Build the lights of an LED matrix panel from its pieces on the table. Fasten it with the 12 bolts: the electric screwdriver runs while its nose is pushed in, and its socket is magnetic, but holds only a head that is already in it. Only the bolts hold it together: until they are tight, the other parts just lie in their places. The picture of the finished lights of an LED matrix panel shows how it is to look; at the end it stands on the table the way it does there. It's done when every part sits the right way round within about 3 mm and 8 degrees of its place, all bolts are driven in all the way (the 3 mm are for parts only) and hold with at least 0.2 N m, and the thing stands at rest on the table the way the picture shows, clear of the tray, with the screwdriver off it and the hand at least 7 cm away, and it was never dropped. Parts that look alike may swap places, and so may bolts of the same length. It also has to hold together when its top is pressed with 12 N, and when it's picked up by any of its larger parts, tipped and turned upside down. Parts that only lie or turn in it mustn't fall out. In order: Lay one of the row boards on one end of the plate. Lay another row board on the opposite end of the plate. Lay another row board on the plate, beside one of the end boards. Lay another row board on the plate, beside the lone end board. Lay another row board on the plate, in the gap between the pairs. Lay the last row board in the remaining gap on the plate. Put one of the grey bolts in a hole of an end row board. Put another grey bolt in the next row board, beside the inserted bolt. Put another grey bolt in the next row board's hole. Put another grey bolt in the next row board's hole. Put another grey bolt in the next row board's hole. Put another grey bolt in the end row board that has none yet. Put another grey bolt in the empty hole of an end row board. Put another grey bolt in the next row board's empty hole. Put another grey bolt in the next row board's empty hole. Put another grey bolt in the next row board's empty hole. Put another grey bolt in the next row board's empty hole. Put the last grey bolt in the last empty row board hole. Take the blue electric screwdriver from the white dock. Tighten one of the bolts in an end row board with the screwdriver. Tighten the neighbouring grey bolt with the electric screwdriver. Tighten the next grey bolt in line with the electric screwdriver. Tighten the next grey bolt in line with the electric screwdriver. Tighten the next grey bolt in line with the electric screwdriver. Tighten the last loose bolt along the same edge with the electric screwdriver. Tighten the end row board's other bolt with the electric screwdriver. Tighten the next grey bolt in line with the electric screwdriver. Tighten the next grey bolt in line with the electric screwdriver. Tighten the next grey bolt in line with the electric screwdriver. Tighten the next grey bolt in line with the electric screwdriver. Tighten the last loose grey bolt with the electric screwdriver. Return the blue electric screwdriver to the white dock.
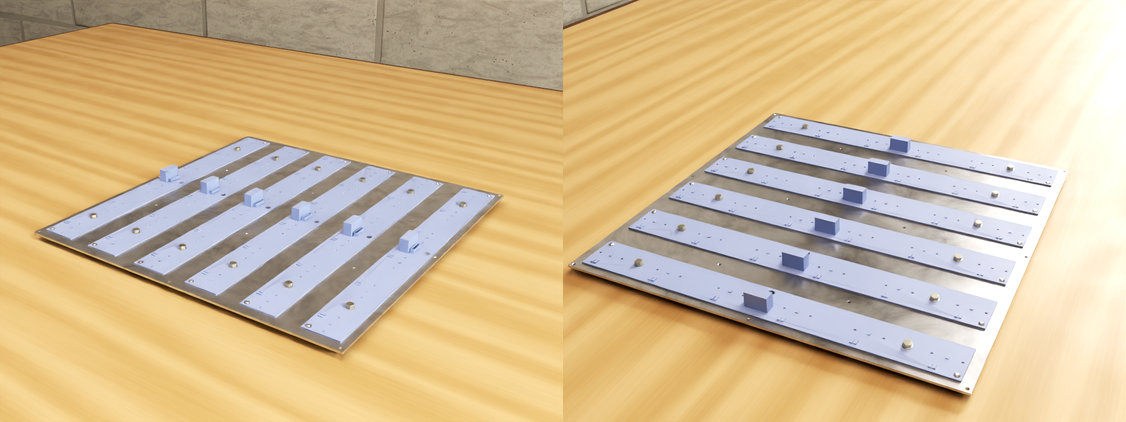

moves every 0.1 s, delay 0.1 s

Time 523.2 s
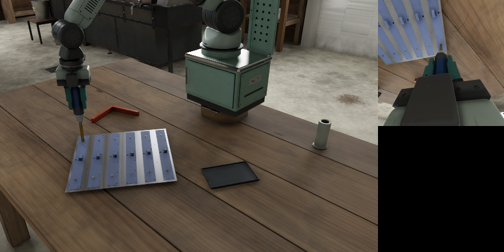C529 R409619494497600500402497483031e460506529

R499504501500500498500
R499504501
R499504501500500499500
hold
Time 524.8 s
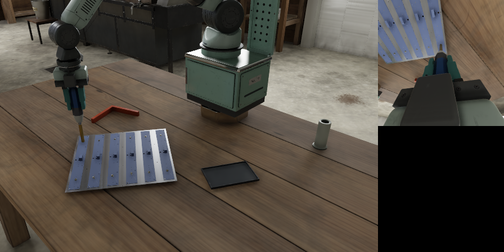C529 R408619494500600499401500483031e458508530

R501504500
hold
hold
hold
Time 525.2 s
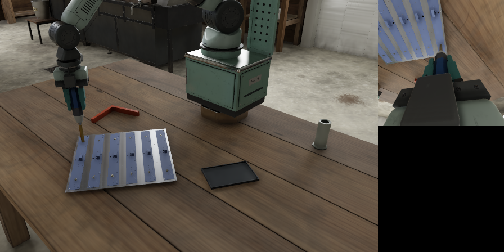C529 R408620494500600499401500483031e458508530

hold
hold
R500504501
hold
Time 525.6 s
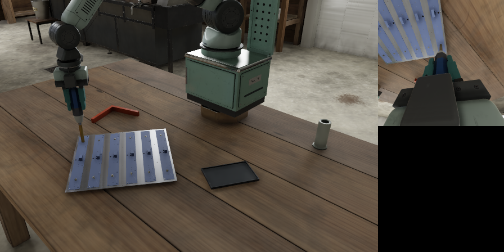C529 R408620494500600499401500483031e458508530

hold
hold
hold
hold
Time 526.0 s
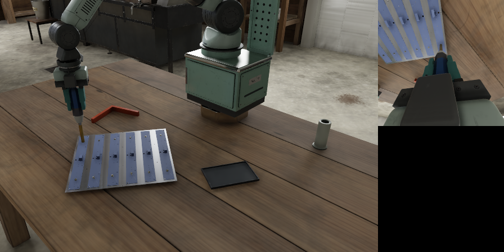C529 R408620494500600499402500482031e458508530

hold
hold
hold
hold
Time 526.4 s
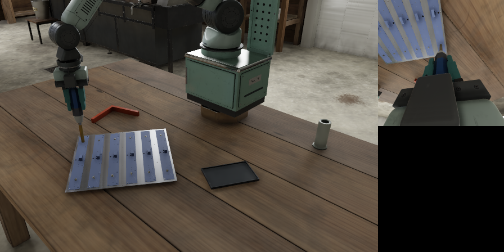C529 R408620494500600499401500483031e458508530

R501502501
R503499502499500502500
R505498505496500504500
R507500508493500506500
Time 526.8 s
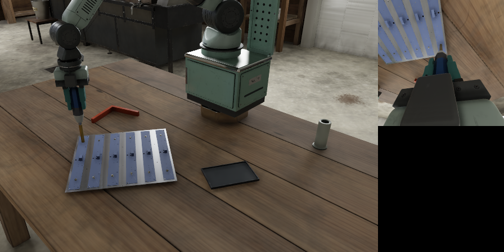C529 R408619494499600498402498483031e459506531

R510501510492500508500
R512502512490501510500
R512503514490500510500
R512504514490500510500
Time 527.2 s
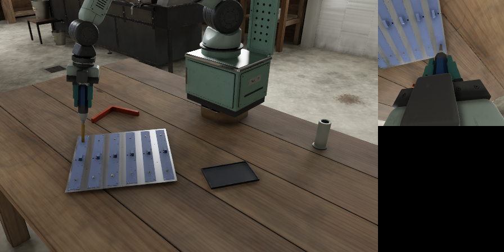C529 R413620499484597482403481485031e463497541

R512504513491500509500
R510503511492500508500
R507501508495500505500
R504500504497500503500
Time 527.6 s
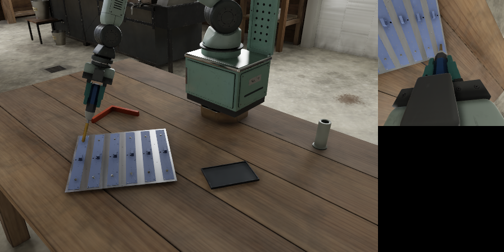C529 R417621504471591469406467488031e462496547

R502495502
R501490502
R503487494502500500500
R506487479504500500500
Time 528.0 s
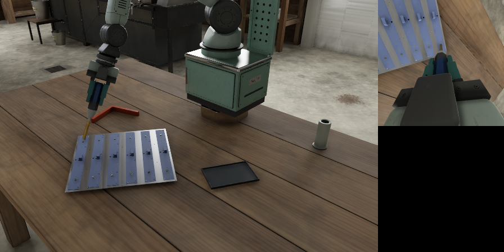C529 R418619505469589467407464489031e463494550

R508488465506501500500
R509492457508501500500
R509495453509501500500
R510496449509502501500
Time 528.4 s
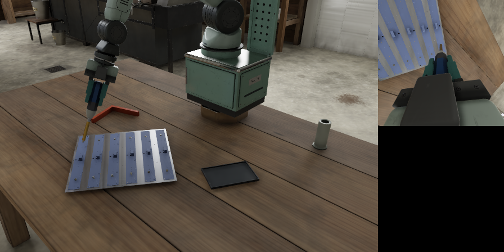C529 R421615492469592475407465487031e473491532

R510496450508502501500
R510496450508501500500
R510497450508501500500
R510498451508501501500
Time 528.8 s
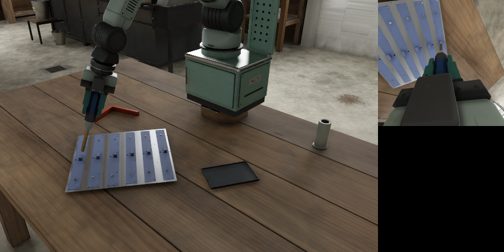C529 R426614470469594488407468485031e487496508

R510499453508501501500
R509499454508502500500
R508501457507502500500
R506505468505501500500
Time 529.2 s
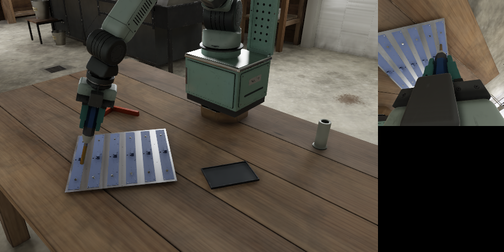C529 R430614447469595503406470483031e496510489

R505507477503500500500
R501508490
R500507498
hold
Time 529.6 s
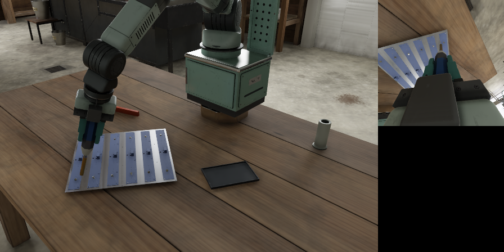C529 R432616439469595507406471482031e496517486

hold
hold
hold
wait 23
R496500498501500500500
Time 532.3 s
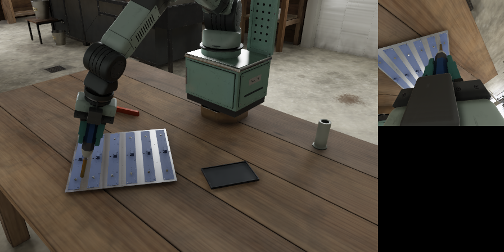C529 R432618439469595507406471482031e496517486

R492501496503500500500
R490501495503501499500
R489501495503501499500
R492501496
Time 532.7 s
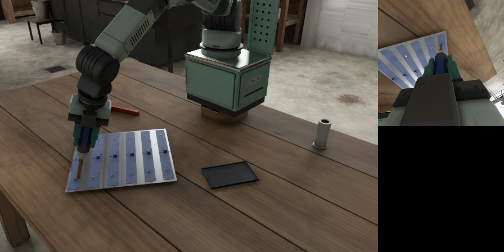C529 R428618438470595510406472482031e494521484

R496502498
hold
R499501500
R500501500
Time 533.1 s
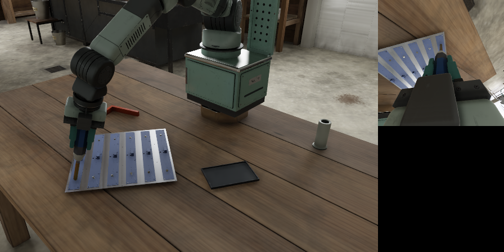C529 R426619437470595511406473481031e491524484

hold
R501501500
R501501500
hold
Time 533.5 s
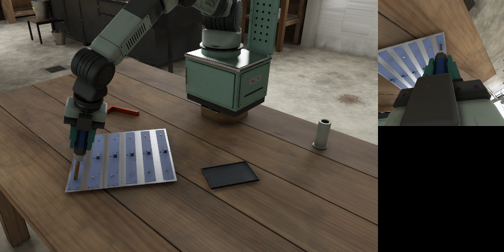C529 R427619437470595512406472481031e492525484

R500501500500500499500
R499500500499500498500
R497500502498500496500
R495499502498500495500
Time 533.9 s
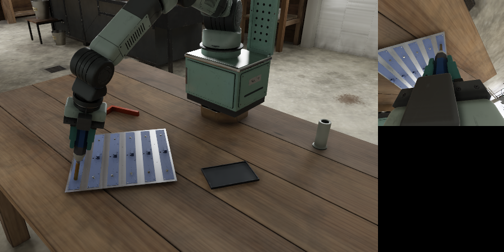C529 R426619437472595511405474482031e490524484

R494499502498500495500
R495499502498500496500
R495500502497500496500
R495499501497499496500
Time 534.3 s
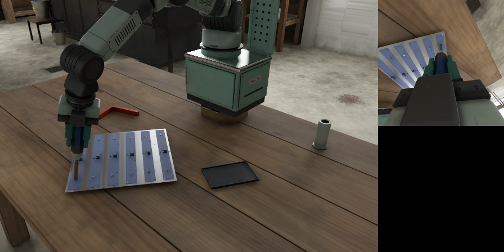C529 R424619438478597509404480482031e486525486

R494499501497499496500
R494499502497500496500
R494499502497500496500
R493499502497500496500
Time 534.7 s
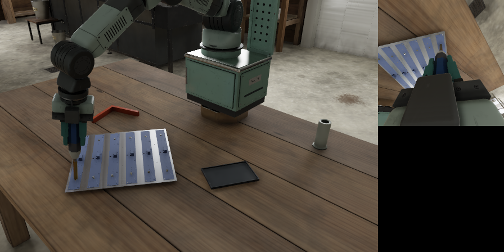C529 R422618439485599506403486483031e482525489

R494499502497500496500
R494499502497500497500
R495499501498500497500
R495500501
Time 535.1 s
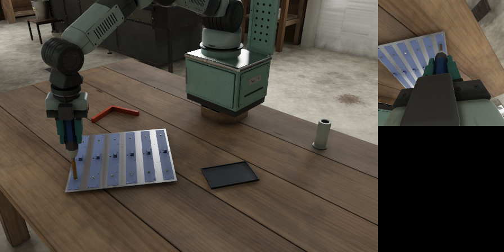C529 R419618440492600502402493483031e476526493

R496500501499500498500
R497500501
hold
hold
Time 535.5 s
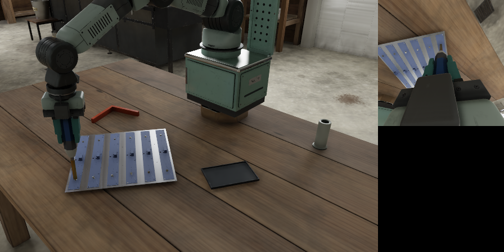C529 R418618441495600501402495483031e474527493

hold
hold
hold
hold
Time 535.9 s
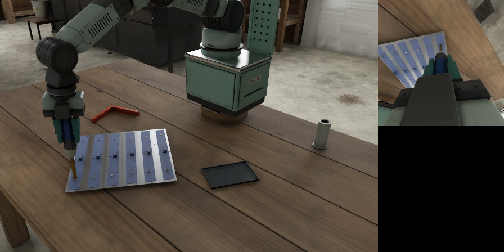C529 R418618441495600501402495483031e474527493

hold
hold
hold
hold
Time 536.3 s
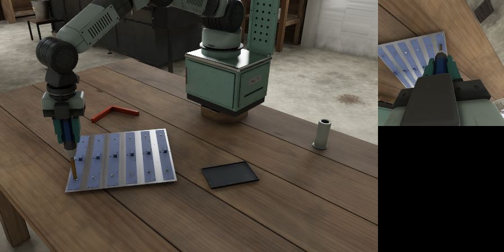C529 R418618441495600501402495483031e474527493

hold
hold
hold
hold
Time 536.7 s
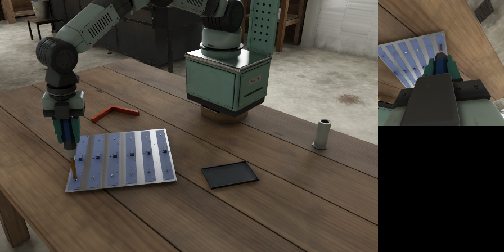C529 R418618441495600501402495483031e474527493

hold
hold
hold
hold
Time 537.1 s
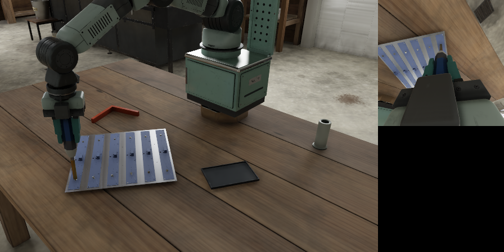C529 R418618441495600501402495483031e474527494

R499500499
hold
R499500499499500501500
hold
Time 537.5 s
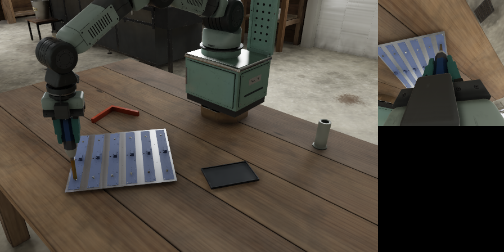C529 R418618441495600501402495483031e474527493

hold
hold
hold
hold
